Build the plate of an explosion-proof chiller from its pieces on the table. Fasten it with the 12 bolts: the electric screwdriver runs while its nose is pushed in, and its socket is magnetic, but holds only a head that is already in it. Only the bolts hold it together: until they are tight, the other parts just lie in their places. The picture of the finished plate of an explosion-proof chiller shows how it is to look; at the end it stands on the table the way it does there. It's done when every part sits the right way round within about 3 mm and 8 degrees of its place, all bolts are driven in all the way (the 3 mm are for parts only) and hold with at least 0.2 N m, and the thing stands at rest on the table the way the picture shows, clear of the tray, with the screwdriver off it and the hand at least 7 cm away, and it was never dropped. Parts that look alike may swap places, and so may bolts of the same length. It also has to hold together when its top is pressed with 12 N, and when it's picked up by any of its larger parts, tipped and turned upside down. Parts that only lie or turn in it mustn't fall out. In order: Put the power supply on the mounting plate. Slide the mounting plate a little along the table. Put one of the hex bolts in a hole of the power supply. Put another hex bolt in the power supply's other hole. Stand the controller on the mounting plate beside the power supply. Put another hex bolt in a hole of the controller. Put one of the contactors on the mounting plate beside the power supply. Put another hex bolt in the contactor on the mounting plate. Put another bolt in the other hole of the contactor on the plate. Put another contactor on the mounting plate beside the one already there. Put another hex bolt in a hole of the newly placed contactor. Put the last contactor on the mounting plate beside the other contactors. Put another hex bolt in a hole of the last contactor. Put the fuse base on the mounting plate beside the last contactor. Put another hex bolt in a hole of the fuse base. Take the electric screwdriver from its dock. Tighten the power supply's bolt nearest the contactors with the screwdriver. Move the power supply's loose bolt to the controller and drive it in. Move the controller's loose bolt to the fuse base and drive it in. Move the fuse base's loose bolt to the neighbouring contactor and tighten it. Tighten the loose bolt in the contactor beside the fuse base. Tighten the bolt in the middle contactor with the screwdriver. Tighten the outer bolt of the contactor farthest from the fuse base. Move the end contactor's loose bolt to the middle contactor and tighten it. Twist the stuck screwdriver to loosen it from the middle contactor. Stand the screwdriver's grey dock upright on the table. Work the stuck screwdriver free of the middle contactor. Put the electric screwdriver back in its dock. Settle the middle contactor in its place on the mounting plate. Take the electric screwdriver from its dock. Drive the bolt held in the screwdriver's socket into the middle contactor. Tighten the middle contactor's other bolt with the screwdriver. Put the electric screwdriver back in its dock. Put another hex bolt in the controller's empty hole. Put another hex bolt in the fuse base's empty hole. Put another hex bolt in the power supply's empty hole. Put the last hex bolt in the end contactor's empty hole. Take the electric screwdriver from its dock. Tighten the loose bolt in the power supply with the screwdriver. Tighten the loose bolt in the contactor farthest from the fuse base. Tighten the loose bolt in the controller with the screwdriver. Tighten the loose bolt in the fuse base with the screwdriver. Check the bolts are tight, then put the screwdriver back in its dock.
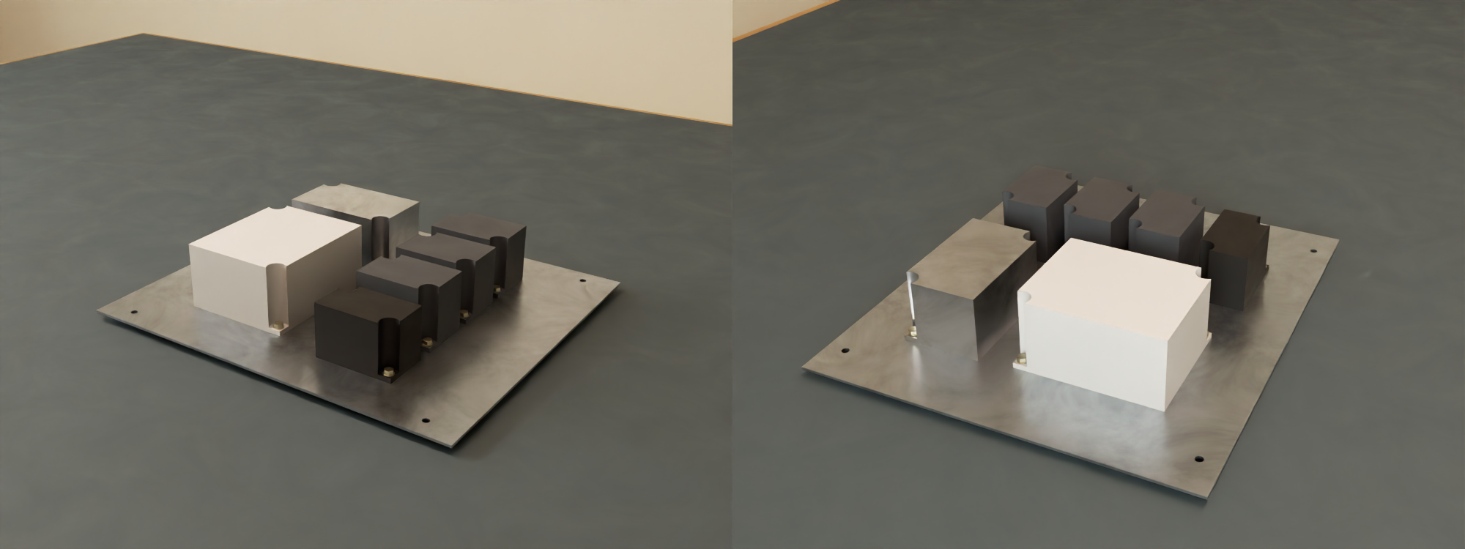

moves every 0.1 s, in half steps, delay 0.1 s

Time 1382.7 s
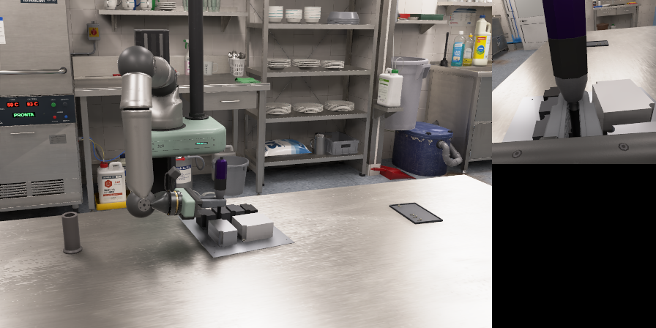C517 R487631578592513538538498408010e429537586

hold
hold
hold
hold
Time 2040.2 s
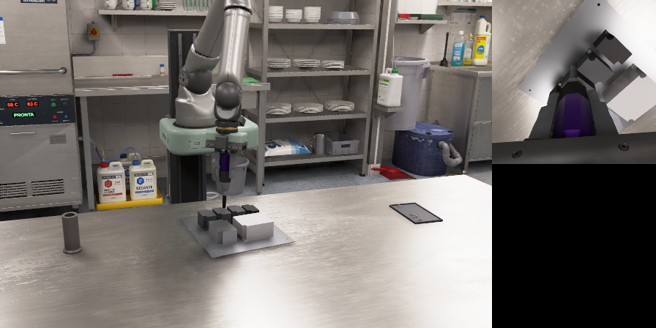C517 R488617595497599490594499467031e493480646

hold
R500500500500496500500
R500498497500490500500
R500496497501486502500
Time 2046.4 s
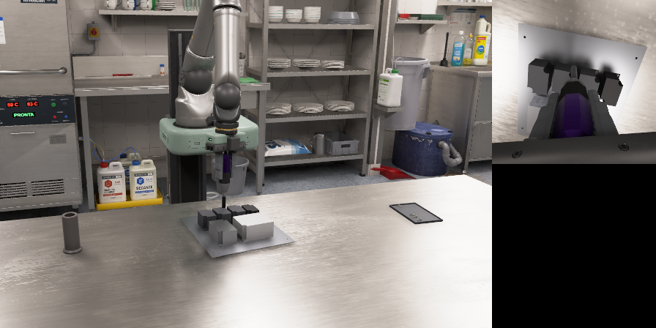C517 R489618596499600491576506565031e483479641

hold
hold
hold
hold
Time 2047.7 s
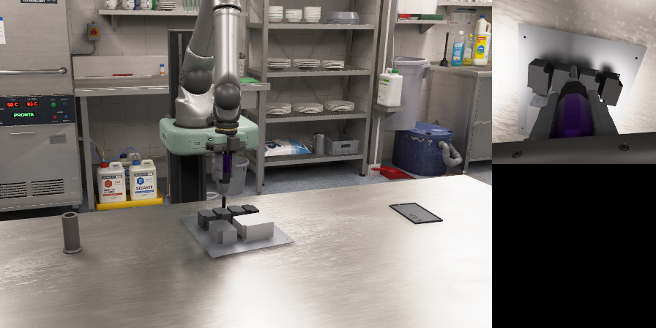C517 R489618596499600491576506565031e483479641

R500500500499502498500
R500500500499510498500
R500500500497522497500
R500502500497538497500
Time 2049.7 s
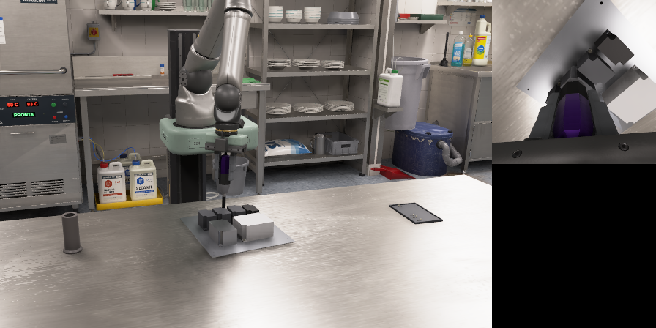C517 R488618594497599490595500468031e494482644

R500506500500502500500
hold
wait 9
R500504500
R500502500
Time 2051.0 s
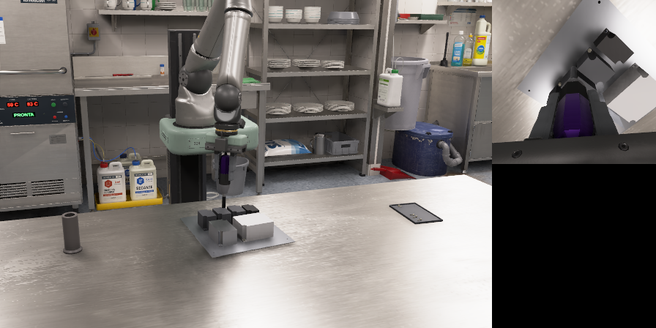C517 R488618594497599490594500466031e494482644

R500500500
R500498500
R500498500
hold
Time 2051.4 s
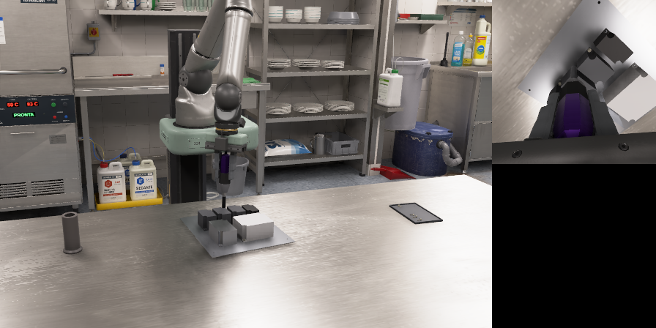C517 R488618594497599490594500466031e494481645

hold
hold
hold
hold
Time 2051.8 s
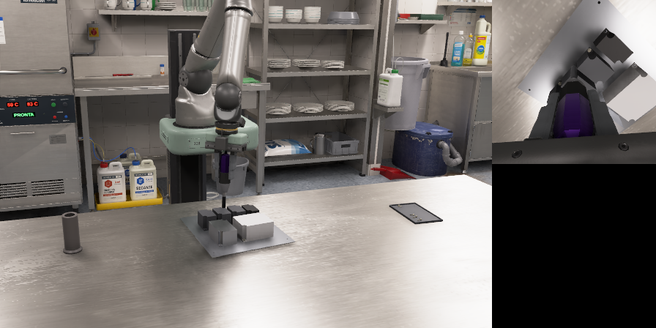C517 R488618594497599490594500467031e494481645

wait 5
R502498499
hold
R500494500
R500492500499500498500
R500492500
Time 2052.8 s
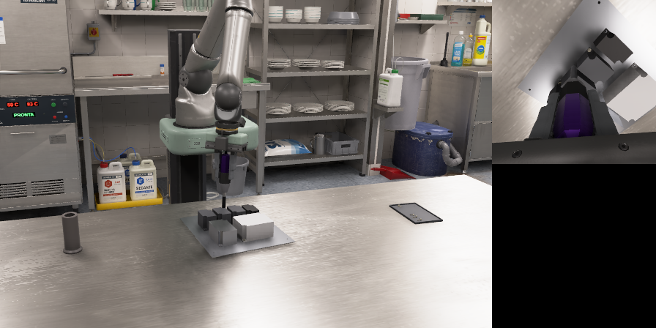C517 R488617594497599490594500467031e494481646

R501494502
hold
hold
hold
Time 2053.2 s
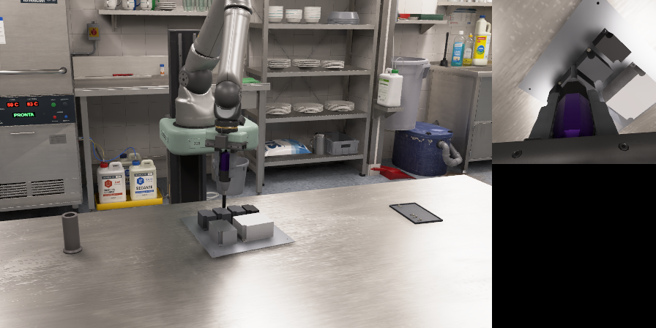C517 R488616594497599490594499467031e493480646

R500498500
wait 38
R500494500
R500486500
R501472504
R501460507
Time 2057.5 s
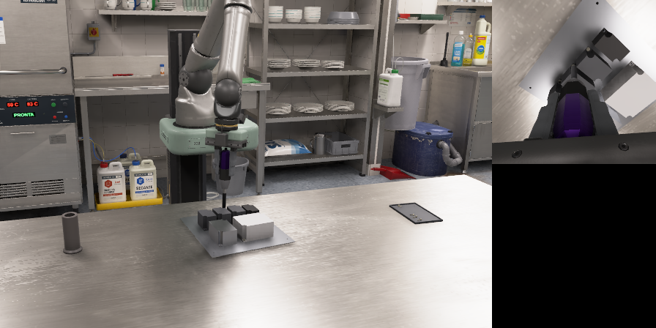C517 R488614594497599490594499467031e493480647

R497452505
R488450502
R473454489
R454466476
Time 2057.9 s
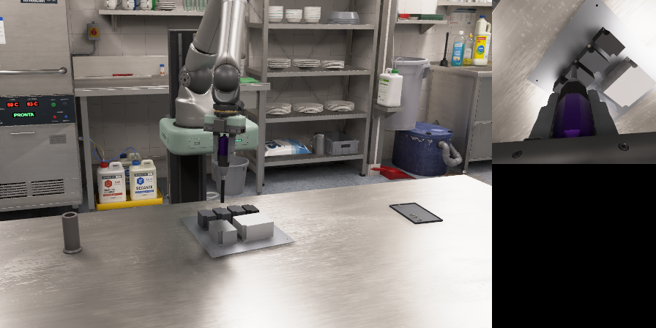C517 R486604595497599490594499467031e490475656

R436478465502500499500
R424484460
R417488455503500500500
R413490453
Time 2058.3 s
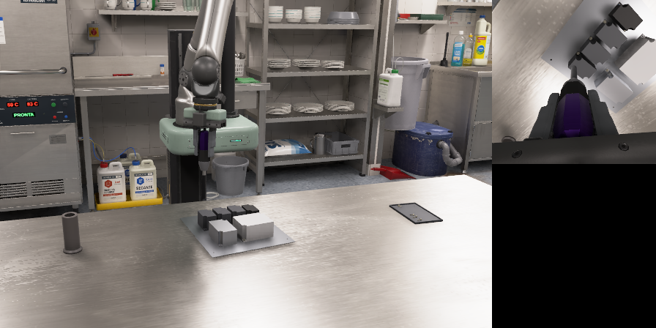C517 R471599587498600491594499467031e483473653

R413490453
R414490454502500499500
R415488452
R415488452
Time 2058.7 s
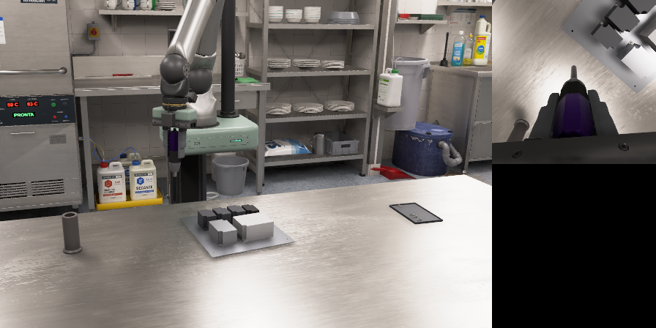C517 R452597576498600493594499467031e477476643

R413488453500500500500e474524457
R412490454
R412490454502500499500
R410490453
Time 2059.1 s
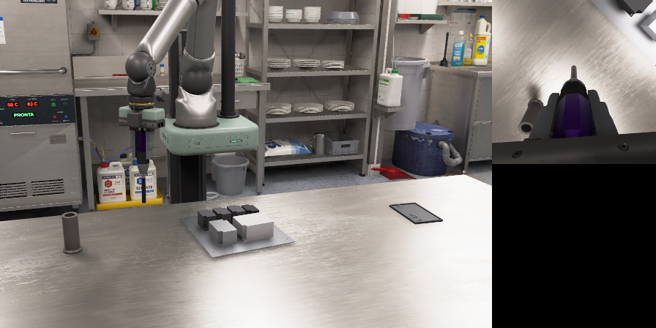C517 R432595566499600494594499467031e470482633

R412490451501500502500
R413488450501500502500
R413488453
R413490456500500500500
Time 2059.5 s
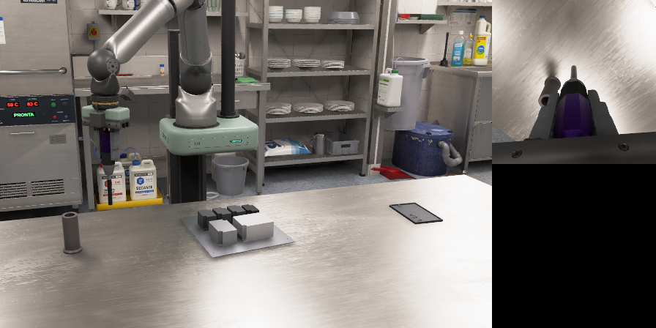C517 R412593555499600496594500467031e460489623

R420490458502500499500
R427490460
R443492470e465538474
R463494481
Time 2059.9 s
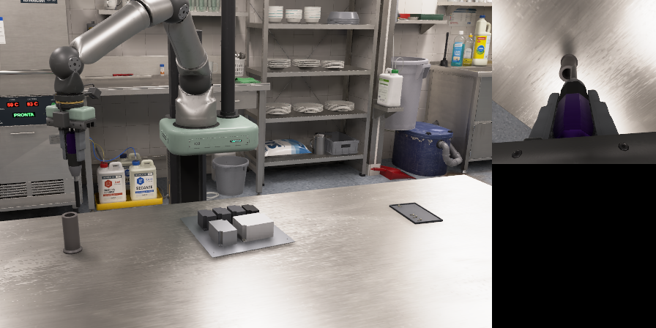C517 R395591546500600497594499467031e448499614

R483496489
hold
R500498500
hold
hold
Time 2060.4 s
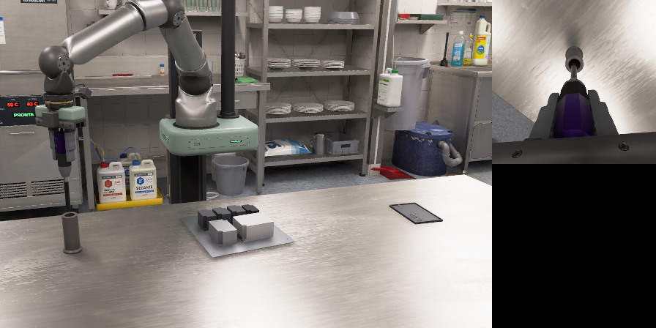C517 R391591544499600496594499466031e445502612

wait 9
R500504500
R500510500
R502520499
R502530499
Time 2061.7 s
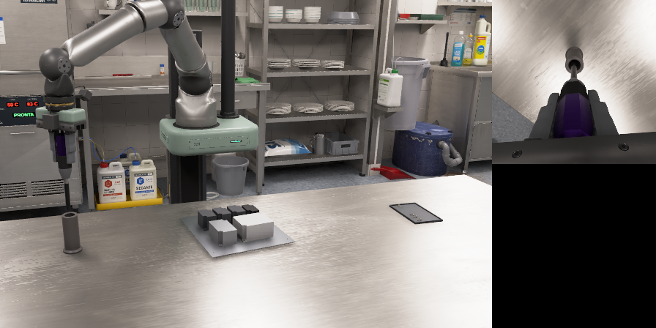C517 R391594544499600496594499466031e445503611

R500540500
R500548500
R501556502
R501560502
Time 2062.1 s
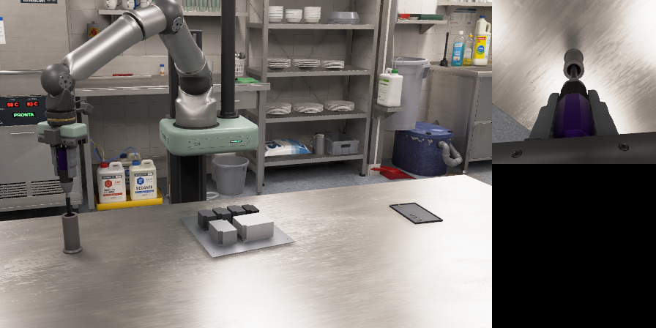C517 R391605544500600496594499467031e444508609

R500554503
R498546501
R500536500
R502526499
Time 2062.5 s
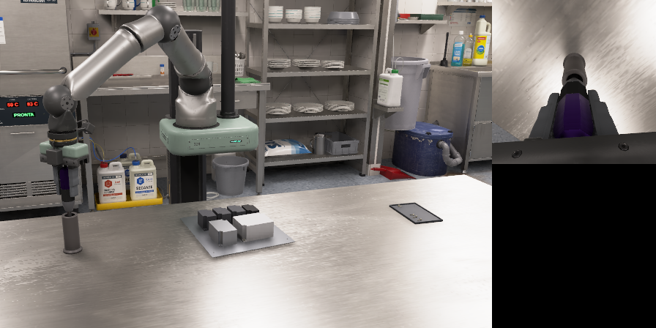C517 R391615544500600496594499466031e443512606

R502514499
R500510500
R500506500
R500504500
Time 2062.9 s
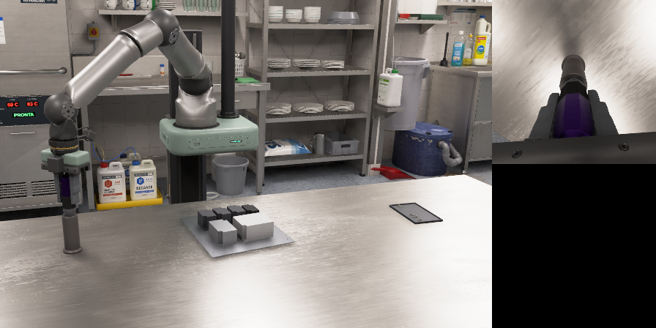C517 R391619544499600496594499467031e442514605

hold
R500500500502500499500
hold
hold
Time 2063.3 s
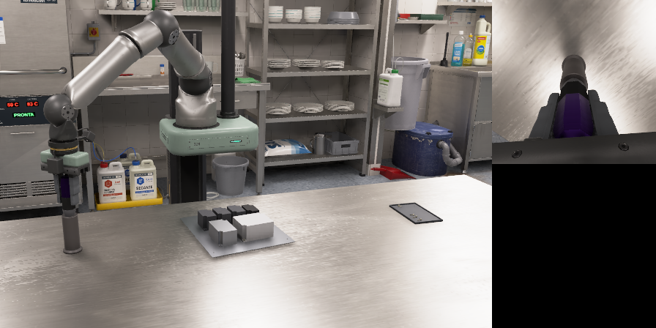C517 R391619544500600497594499467031e442515605

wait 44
R500500500500500500515
hold
hold
hold
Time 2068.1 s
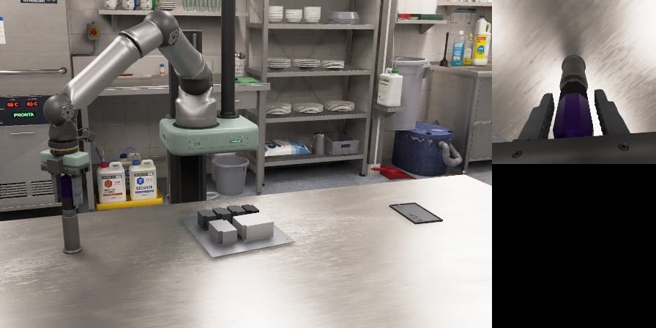C517 R391619544500600497594499467046e442515605

R500496500
R501486502
R501472502
R501452502
R501436502e514470514
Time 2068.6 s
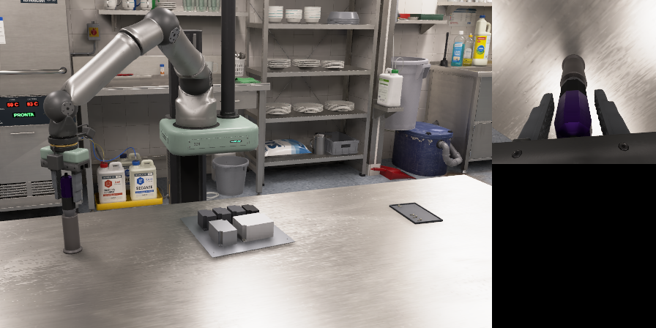C517 R391616544500600497594499467046e442513606

R502424499
R507424499500498500500
R519438507
R540460516500498500500
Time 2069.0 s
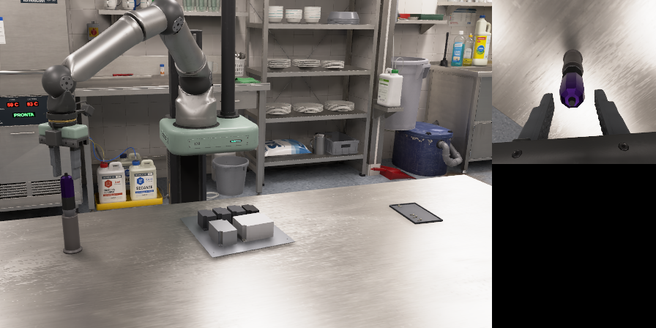C517 R392600544500600496594499467046e445505610

R563486522502496499500
R577506526503494500484
R587516529501494502500
R594520531500494500500
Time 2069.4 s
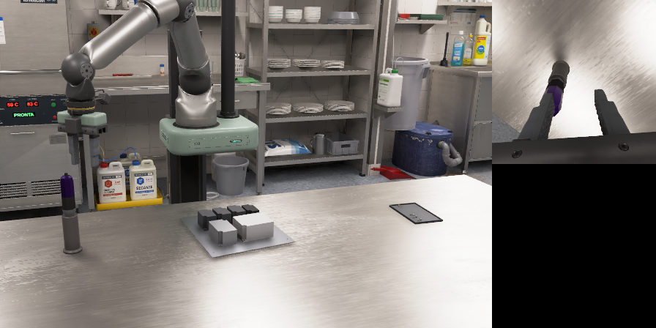C517 R405596549500600497595499470034e453497615

R597520534500494500500e554474527
R597520534500494500500
R598520532502494499500
R594520531502494499500
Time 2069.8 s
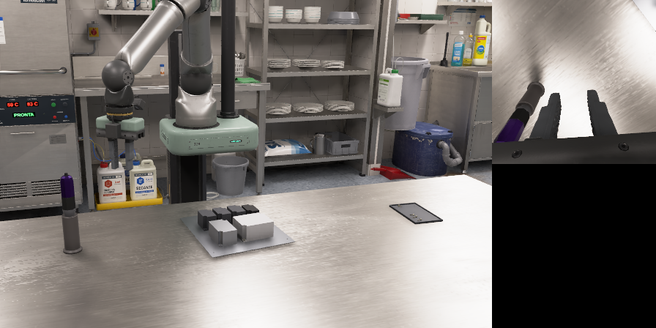C517 R427600556499600496597500474030e465491622

R592520532500494500500
R594520533500492500500
R592520535502492499500
R595522535502494499500e548494522
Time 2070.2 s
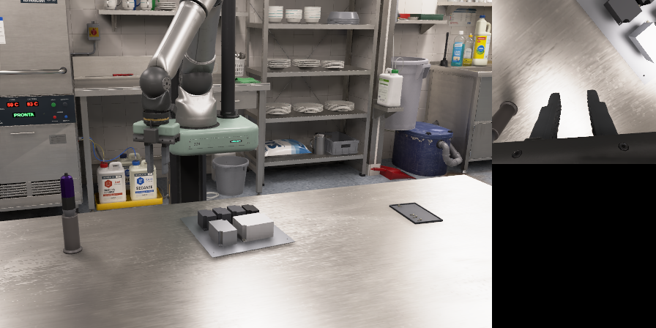C517 R448605563500600496598499480030e474487628

R595520535500494500500
R594518533500494500500
R591518533502494499500
R594520533502494499500
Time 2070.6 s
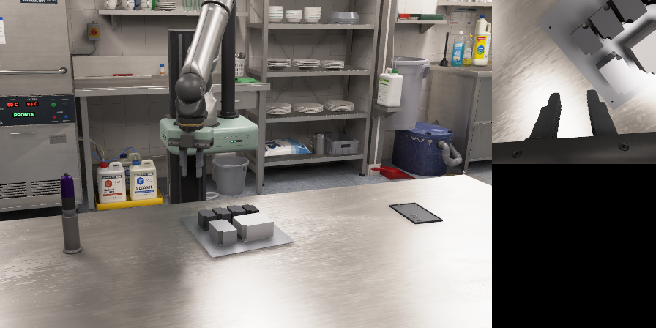C517 R469609571500600497599499484030e484485633

R594522533500494500500
R594520533500494500500
R594520533500494500500
R591522533500494500500
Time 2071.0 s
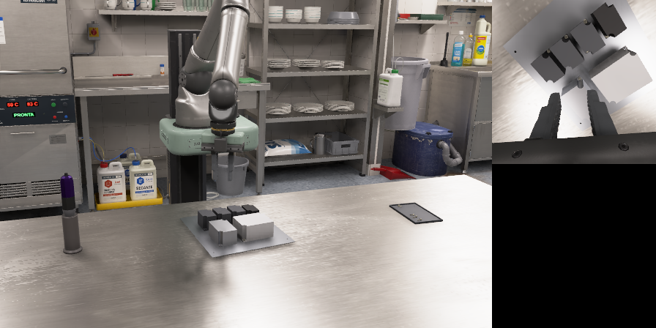C517 R490614578501600497599499489030e493486638

R591522533500492500500
R592520532502492499500
R595520535502494499500e553520526
R598522535500494500500
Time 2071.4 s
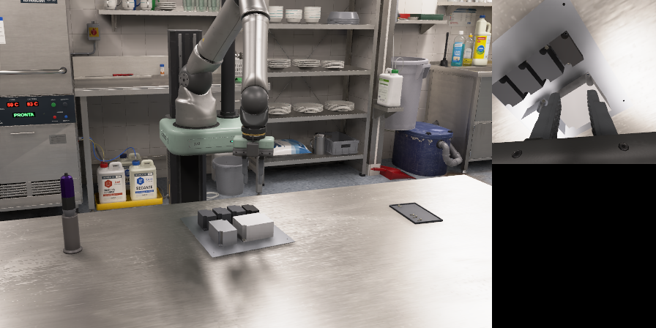C517 R511618586501600498600499495030e503488642

R599524534500494500500
R597524534500494500500
R594520533500494500500
R592518535500492500500
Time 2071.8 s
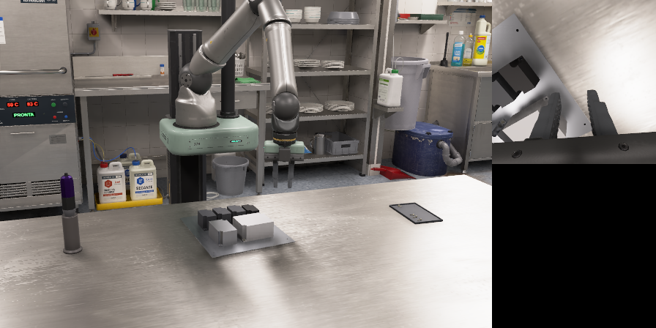C517 R533624593500600498600500499030e516494648

R592518532500494500500
R595520532502494499500
R598522532500494497500
R597522531499494498500
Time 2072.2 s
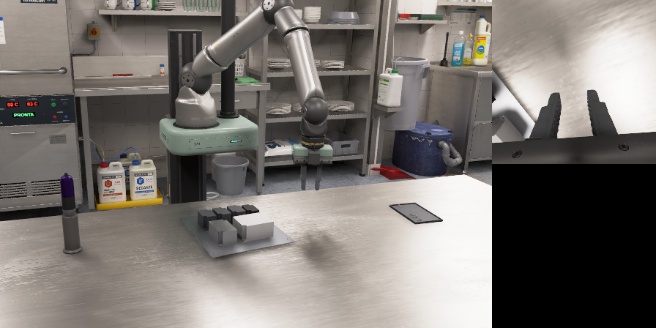C517 R554628601500600498600500504030e526501654

R595520532500492500500
R594520533500492500500e543544529
R594522533500494500500
R594522533500494500500
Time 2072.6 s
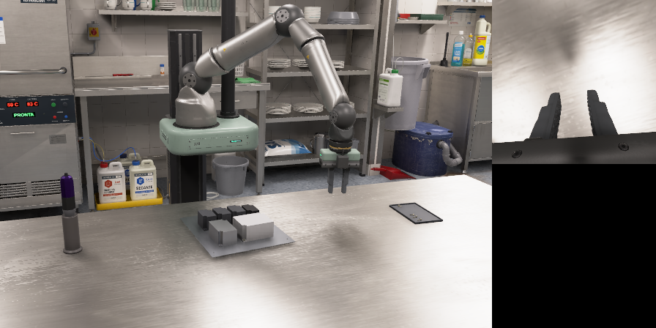C517 R575633608500600498600500509030e535510660

R592522532500494497500
R592520532500494497500
R595520532500492500500
R594522531500492500500
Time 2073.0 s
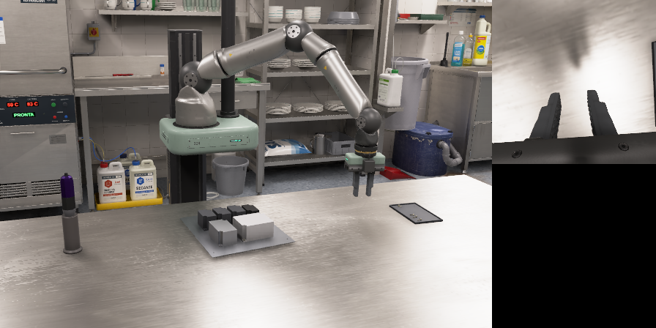C517 R596637616501600498599499514030e543522664

R595522532500494497500
R594522533500494497500
R583520530500494500500
R566516523500496500500
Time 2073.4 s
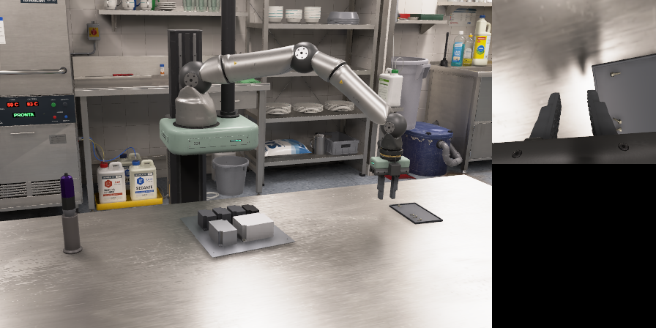C517 R620643624501600499598500519030e549545665

R545512517
R526506509500498497500
R513502502
hold
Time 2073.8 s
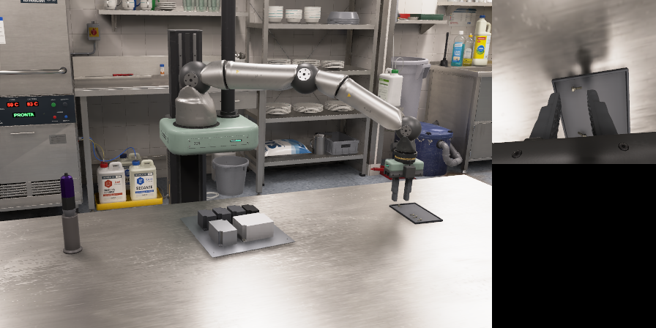C517 R628645627501600498598500521030e550555664

R500500500
hold
hold
hold
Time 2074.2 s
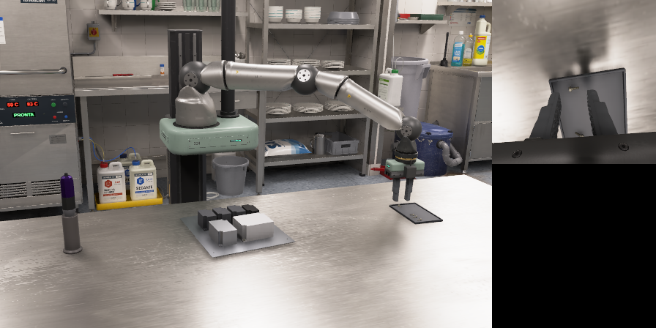C517 R629645627501600499598499521030e550555664

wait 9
R500500500500500500497
R501504502
R501508502500500500497
R500512500
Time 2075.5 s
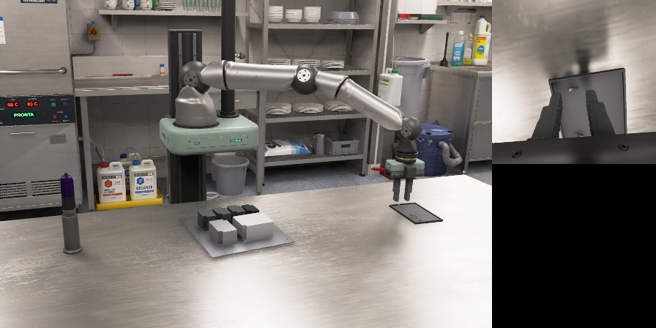C517 R629645627502600499598499521027e550555664

R500516500500500500497
R500518500
R498516501500500500497
R498512501
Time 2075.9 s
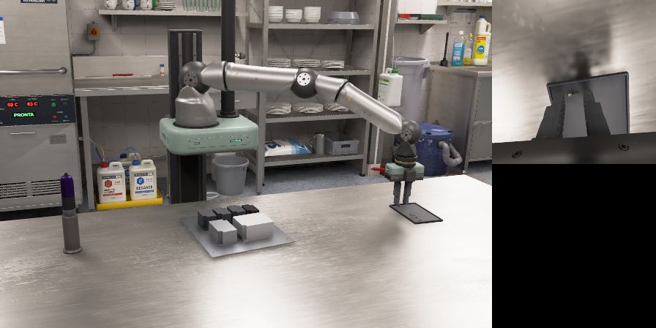C517 R629648627501600499598499521021e550558663

R500510503
R500508500
hold
R500502500
